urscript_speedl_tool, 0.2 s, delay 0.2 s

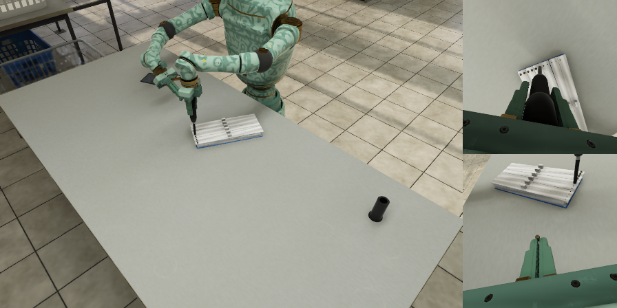R -259 871 1309, 63 61 -47, -60 0 -80, 2. L -170 801 1089, 0 100 -1, 33 1 94, 34. Base. Camera 965, -1 70 72, 100 1 0

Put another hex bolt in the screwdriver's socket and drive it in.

speedl(in_tool([0.000, 0.000, 0.000, 0.00, 0.00, 0.00]), a=5) # right
rq_move(255) # right
speedl(in_tool([0.000, 0.000, 0.000, 0.00, 0.00, 0.00]), a=5) # left
rq_move(198) # left
set_base([0.000, 0.000, 0.00])
